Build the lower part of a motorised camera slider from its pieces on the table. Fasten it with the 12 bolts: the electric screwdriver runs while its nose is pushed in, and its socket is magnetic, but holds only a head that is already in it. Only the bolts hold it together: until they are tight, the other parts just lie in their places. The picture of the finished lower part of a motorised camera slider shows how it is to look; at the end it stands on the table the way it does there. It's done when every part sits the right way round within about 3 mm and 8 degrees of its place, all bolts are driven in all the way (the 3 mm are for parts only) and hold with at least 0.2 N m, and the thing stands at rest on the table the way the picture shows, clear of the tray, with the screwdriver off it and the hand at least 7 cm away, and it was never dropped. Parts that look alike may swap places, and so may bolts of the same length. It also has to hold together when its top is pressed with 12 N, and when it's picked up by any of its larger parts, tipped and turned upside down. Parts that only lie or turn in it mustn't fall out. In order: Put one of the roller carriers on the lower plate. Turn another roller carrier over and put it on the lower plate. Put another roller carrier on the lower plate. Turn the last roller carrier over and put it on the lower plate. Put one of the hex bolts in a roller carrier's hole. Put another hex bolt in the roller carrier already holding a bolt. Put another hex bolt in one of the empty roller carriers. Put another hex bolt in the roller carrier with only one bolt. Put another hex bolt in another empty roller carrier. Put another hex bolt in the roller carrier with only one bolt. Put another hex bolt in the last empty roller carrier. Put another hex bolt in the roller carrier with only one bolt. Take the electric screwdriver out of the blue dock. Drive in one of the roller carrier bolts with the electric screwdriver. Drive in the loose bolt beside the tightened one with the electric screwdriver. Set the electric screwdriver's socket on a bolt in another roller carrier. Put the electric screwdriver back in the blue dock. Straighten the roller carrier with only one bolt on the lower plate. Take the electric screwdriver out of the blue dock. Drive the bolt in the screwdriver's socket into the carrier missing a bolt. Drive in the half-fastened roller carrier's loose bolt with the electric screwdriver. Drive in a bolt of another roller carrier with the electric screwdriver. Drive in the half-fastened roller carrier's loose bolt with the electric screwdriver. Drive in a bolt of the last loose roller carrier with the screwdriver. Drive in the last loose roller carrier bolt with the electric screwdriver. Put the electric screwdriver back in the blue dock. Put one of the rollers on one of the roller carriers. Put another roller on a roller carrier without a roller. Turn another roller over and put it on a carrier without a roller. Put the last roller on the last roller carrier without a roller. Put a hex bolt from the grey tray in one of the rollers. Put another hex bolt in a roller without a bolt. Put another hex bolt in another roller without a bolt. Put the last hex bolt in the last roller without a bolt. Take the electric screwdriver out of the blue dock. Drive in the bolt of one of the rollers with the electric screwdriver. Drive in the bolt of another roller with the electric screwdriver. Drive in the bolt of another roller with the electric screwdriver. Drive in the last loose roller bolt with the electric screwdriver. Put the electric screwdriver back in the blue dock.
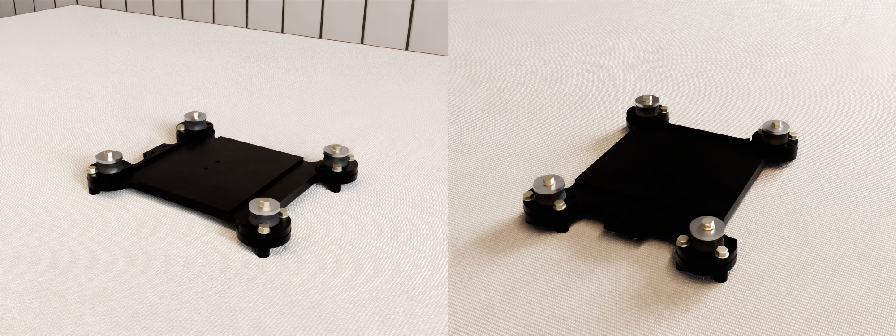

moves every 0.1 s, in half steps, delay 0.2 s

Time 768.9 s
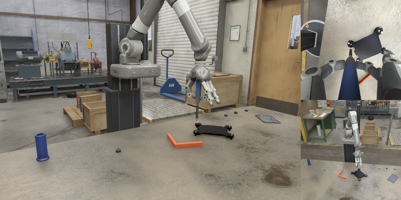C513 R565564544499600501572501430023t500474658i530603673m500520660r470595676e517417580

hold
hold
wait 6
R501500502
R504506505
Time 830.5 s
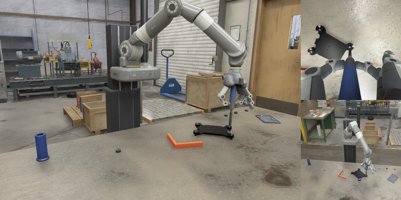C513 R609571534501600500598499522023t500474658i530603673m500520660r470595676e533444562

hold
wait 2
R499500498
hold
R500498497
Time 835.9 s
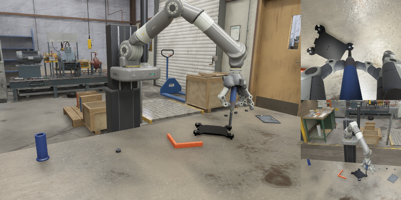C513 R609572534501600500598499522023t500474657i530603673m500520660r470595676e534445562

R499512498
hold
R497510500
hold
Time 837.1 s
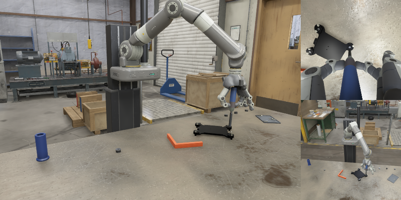C513 R609573534501600500598499522023t500474657i530603673m500520660r470595676e534445562

R499518498t500515493
R497522500
R497522500
R497524500
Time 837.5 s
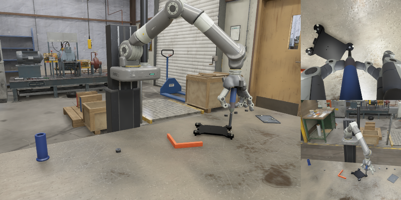C513 R609574534501600500598499522022t500474657i530603673m500520659r470595676e534446562

hold
R497526500
hold
hold
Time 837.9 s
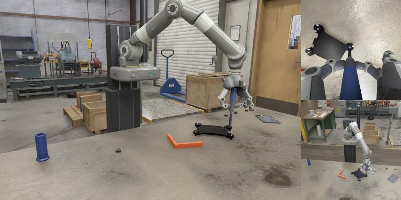C513 R609574534501600500598499522022t500474657i530603673m500520659r470595676e534446561

hold
hold
R498526501
hold
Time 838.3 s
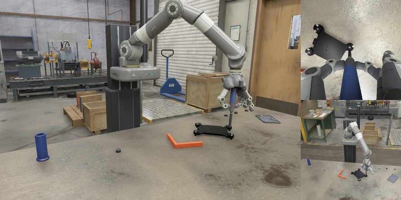C513 R609574534501600500598499522022t500474657i530603673m500520659r470595676e534446561

R497526500
hold
hold
hold
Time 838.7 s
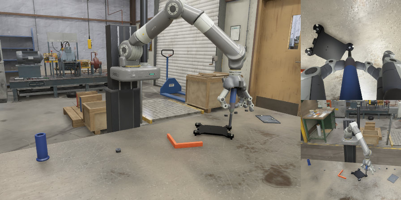C513 R609575534501600500598499522022t500474657i530603673m500520659r470595676e535446561

hold
R497526500
hold
hold
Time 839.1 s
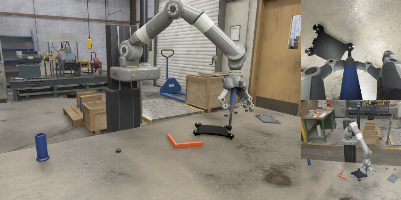C513 R609575534501600500598499522022t500474657i530603673m500520659r470595676e535446561

hold
R497526500
hold
hold
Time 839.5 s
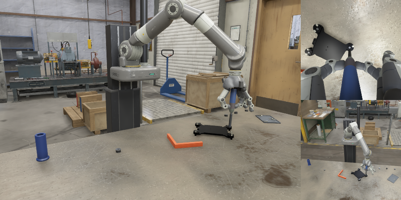C513 R609575534501600500597499523022t500474657i530603673m500519659r470595676e535446561

hold
hold
hold
hold
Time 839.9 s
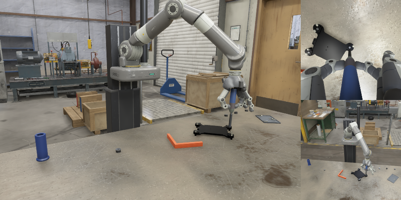C513 R609575534501600500598499522022t500474657i530603673m500520659r470595676e535446561

hold
hold
hold
hold
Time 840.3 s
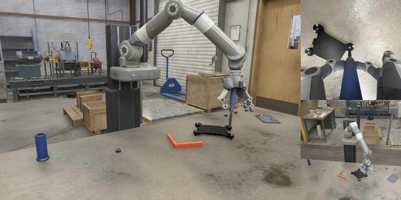C513 R609575534501600500598499522022t500474657i530603673m500520659r470595676e535446561

hold
hold
hold
hold
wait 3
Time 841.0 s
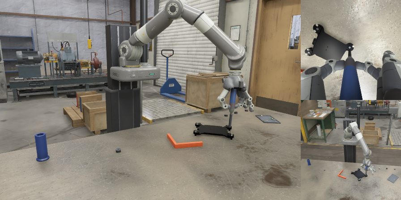C513 R609575534501600500598499522022t500474657i530603673m500520659r470595676e535446561

hold
hold
hold
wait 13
R496526498503498497500
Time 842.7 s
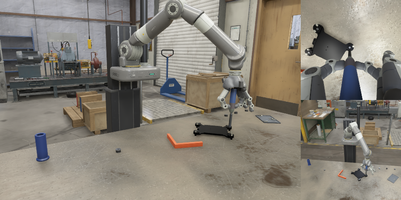C513 R609575534501600500598499522022t500474657i530603673m500520659r470595676e535446561

R487522498504500489500
R478520495504500481500
R472518495505500475500
R472518495506500474500
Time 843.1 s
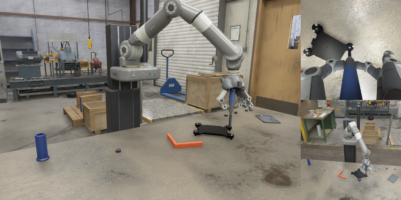C513 R608575534507600502597493522022t500474657i530603673m500519659r470595676e532445560

R471518493508500475500
R471518493508500475500
R471520493506500474500
R471520493506500474500
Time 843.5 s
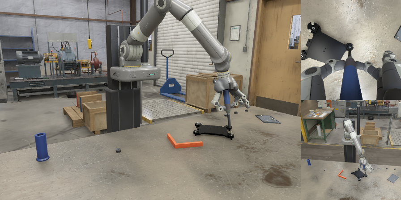C513 R602575532527596507594472522023t500474657i530603673m500520659r470595676e517439550

R472518495508500475500t500515493
R478512495508500478500
R485502497504500486500
R494494500
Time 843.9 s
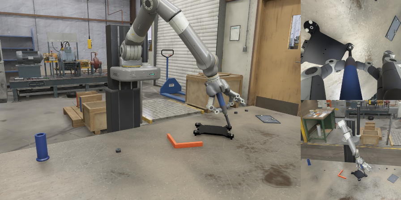C513 R597576531544589511587454520022t500474657i530603673m500520660r470595676e501442538

R501492502502500499500
R501490502
R500492500
hold
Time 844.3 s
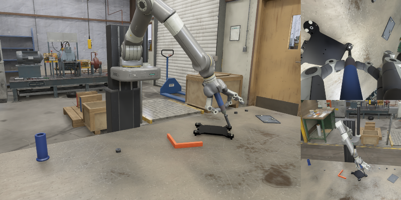C513 R596575531546588512586452520023t500474658i530603673m500520660r470595676e498442537

hold
hold
hold
R498498501
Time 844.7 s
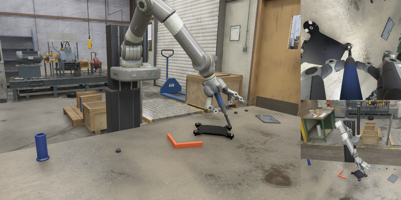C513 R596575531547588512585452520023t500474658i530603673m500520660r470595676e497442537

hold
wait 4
R500498500498500501500
R506490500496500508500
R517476504496500517500
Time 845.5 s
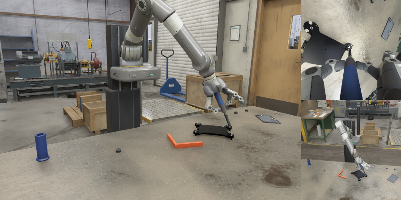C513 R596575531547588512585452520023t500474658i530603673m500520660r470595676e497442537

R530468511492496528500
R540464516488492536500e582484567
R551470523487484540500
R552486527484476540500
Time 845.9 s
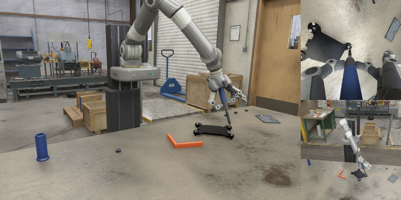C513 R600570533532594509591466524023t500474658i530603673m500520660r470595676e507437546

R546494527486478533500
R532496520490484522500
R516498510495490512500
hold
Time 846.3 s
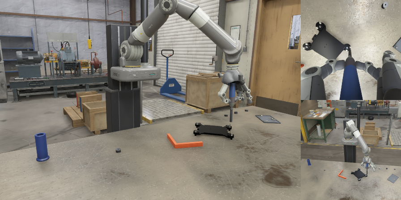C513 R611567538505600502591495541023t500474658i530603673m500520660r470595676e528442558

R500498500498500501500
R498498501
hold
hold
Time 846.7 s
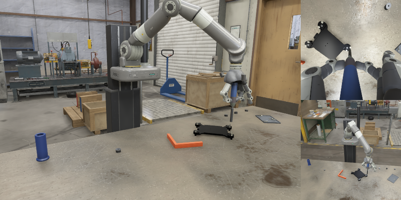C513 R611567538502600501591498542023t500474658i530603673m500520660r470595676e530443559

hold
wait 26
R507500502500500506500
R519504507499500517500
R530510511496500527500
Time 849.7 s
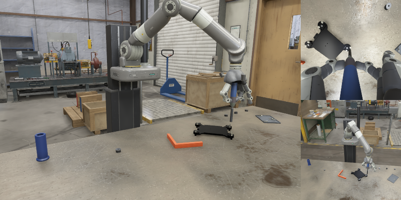C513 R611567539502600501591498542023t500474658i530603673m500520660r470595676e530443560

R536512514497500531500
R526512512498500525500
R511512507498500513500
R501506502t500515492
